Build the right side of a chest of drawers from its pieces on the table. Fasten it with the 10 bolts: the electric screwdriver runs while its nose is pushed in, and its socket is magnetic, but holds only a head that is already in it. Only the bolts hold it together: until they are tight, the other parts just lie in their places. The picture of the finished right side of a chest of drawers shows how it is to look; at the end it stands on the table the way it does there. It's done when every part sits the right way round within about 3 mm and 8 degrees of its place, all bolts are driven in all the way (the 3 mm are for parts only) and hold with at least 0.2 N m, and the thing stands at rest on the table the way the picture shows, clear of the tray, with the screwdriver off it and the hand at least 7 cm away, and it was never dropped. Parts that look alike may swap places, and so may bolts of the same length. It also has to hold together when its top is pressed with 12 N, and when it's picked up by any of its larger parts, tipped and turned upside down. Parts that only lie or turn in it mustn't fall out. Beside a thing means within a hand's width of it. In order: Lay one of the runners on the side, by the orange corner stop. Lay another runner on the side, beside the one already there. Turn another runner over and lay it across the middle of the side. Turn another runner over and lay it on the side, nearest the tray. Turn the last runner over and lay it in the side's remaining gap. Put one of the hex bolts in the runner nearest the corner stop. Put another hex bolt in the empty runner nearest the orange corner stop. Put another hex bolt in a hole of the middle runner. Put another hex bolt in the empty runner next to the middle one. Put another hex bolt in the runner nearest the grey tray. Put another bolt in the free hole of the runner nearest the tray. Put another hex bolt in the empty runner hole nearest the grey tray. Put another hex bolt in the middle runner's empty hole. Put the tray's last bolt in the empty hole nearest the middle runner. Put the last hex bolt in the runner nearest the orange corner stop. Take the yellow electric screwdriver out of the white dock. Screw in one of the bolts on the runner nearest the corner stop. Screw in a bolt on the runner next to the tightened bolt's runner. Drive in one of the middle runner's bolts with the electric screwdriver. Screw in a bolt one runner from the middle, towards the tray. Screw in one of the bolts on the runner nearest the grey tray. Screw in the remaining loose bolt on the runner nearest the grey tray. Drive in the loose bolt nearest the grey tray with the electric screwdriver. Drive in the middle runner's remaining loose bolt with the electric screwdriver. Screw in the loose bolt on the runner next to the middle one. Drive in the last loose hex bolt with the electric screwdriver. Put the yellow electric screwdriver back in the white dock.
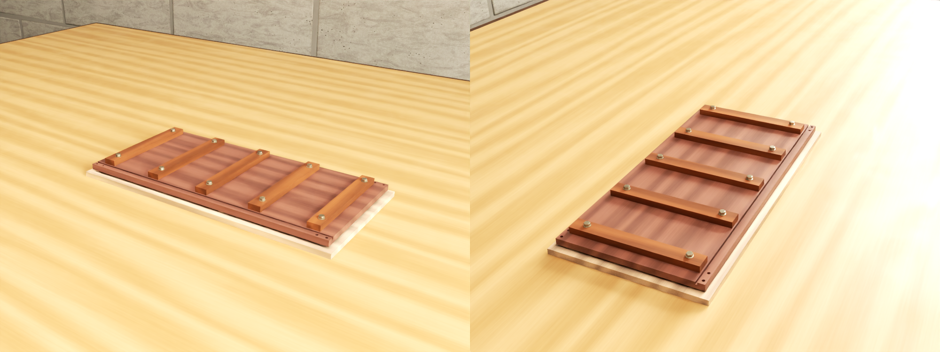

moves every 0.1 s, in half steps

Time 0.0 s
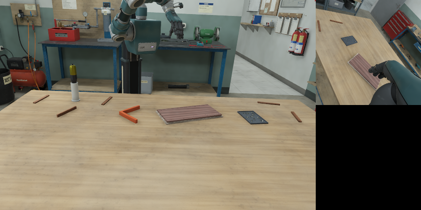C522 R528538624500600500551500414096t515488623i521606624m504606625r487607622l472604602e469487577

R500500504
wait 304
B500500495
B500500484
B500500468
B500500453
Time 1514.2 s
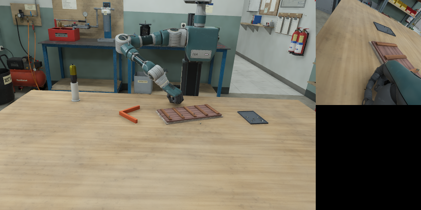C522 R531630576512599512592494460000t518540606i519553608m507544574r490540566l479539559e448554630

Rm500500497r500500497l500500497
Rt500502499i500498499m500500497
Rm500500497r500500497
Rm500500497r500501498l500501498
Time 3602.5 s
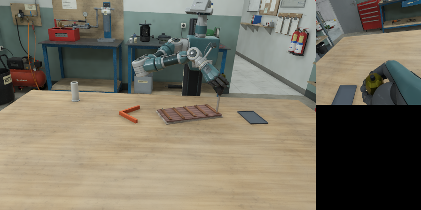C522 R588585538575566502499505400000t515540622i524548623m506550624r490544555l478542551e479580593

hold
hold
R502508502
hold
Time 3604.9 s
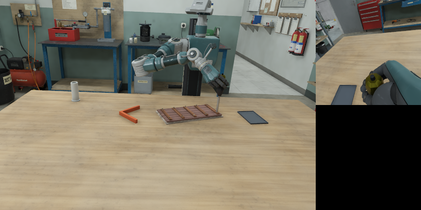C522 R588586538575566502499505400000t515540622i524548623m506550624r490544555l478542551e479580593

hold
hold
hold
R504508502
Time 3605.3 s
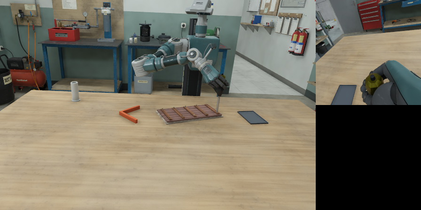C522 R588587538575566502499505400000t515540622i524548623m506550624r490544555l478542551e479580593

hold
hold
R502510502
hold
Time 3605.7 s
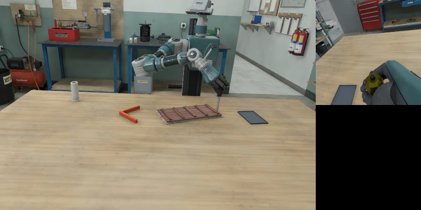C522 R588587538575566502499505400000t515540622i524548623m506550624r490544555l478542551e479580593

hold
hold
hold
R502508504
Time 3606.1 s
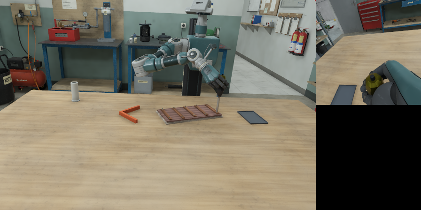C522 R588587538575566502499505400000t515540622i524548623m506550624r490544555l478542551e479580593

hold
hold
hold
hold
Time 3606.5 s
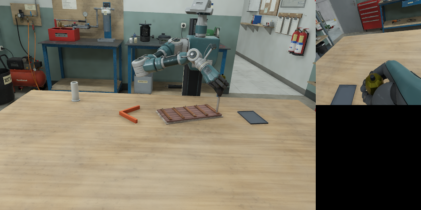C522 R588587538575566502499505400000t515540622i524548623m506550624r490544555l478542551e479580593

hold
R504504502502500502500
R508498501500500506500
R518498503501500514500
R530504504501500522500
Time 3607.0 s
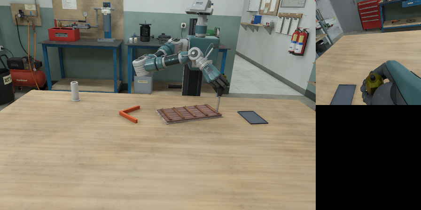C522 R589586538572569503499505400000t515540622i524548623m506550624r490544555l478542551e481579591

R538506503500500526500m498484488
R540508503500500528500
R540510503500500530500
R540514503500500530500
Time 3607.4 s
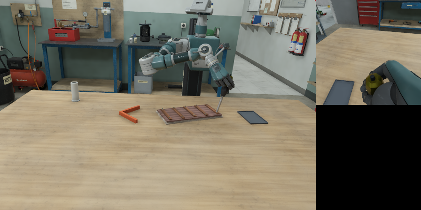C522 R596588538558581503498505400000t515540622i524548623m507550623r490544555l478542551e491574583

R540516503500500528500m498483488
R538514503500500528500t500529485
R532504504502500526500e552466474
R522490503501502520500m498484488
